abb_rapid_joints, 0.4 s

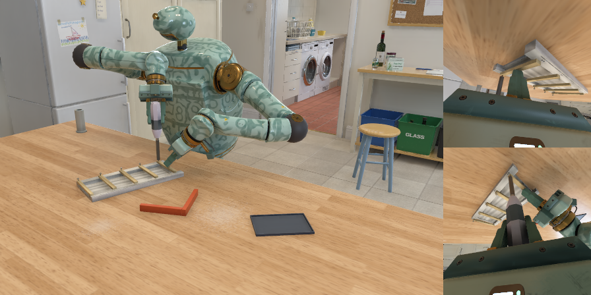R joints 121 3 -87 116 102 -94 106, 425 119 933, 40 33 -85, -64 77 0, 33. L joints 41 66 -35 131 106 -70 -9, 437 178 798, 16 -65 -75, 97 23 0, 0. Torso joints 168. Base. Camera 1323 1032 1286, -77 -55 -33, -58 81 1
T_ROB_R: MoveAbsJ [121.3,2.7,-87.5,116.0,101.6,-93.8,105.6], vmax, fine, tool0;
T_ROB_R: g_MoveTo 33.1;
T_ROB_L: MoveAbsJ [41.2,66.3,-34.6,131.4,106.2,-70.5,-9.0], vmax, fine, tool0;
T_ROB_L: g_MoveTo 0.0;
Set_torso [167.6];
Set_base [0.0,0.0,0.0];

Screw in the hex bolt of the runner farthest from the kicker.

T_ROB_R: MoveAbsJ [120.9,2.4,-87.9,115.9,101.1,-93.7,105.7], vmax, fine, tool0;
T_ROB_R: g_MoveTo 23.1;
T_ROB_L: MoveAbsJ [41.3,66.2,-34.7,131.3,106.2,-70.7,-8.9], vmax, fine, tool0;
